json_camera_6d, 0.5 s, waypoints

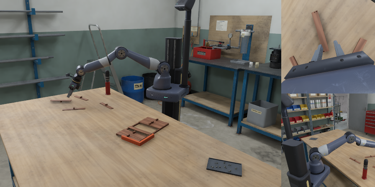R -563 12 1985, -47 84 28, 3 -30 95, 39. Base. Camera 660, 0 -95 -30
{"arm": {"position": [-0.563, 0.012, 1.985], "rotation": [-0.883, -0.455, -0.116, 0.028, -0.298, 0.954], "gripper": 0.039}, "base": [0.000, 0.000, 0.000]}

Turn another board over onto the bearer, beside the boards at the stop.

{"arm": {"position": [-0.562, 0.024, 1.975], "rotation": [-0.884, -0.449, -0.128, 0.014, -0.299, 0.954], "gripper": 0.039}, "base": [0.000, 0.000, 0.000]}
